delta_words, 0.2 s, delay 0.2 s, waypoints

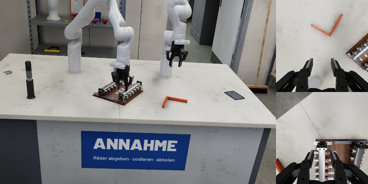R -44 699 1553, 0 100 0, -88 0 47, 44. L 269 594 1716, 0 100 0, -98 0 -22, 49. Camera 1566, 3 42 91, 100 -7 0

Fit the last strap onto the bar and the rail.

R up 44 near 1 tipaway 0 L right 0 tipaway 0
